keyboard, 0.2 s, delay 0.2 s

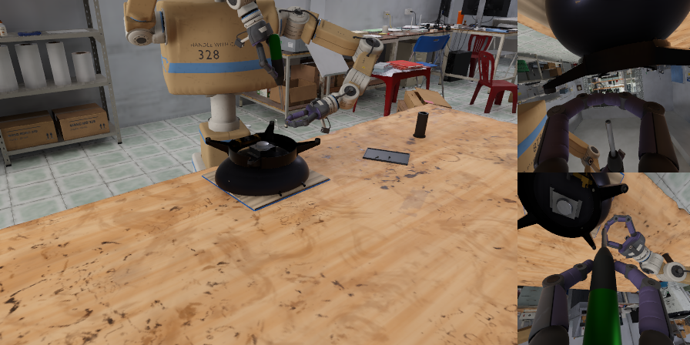R 55 231 1173, 45 89 -12, 47 -12 87, 26, tips 0 -22 146, 0 21 146. L 88 401 1184, -87 28 -40, 38 -12 -92, 0, tips 0 7 130, 0 -6 131. Base. Camera 542, 0 43 90, 100 0 0

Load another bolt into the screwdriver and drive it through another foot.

R> x15 L> a2 r5 j1
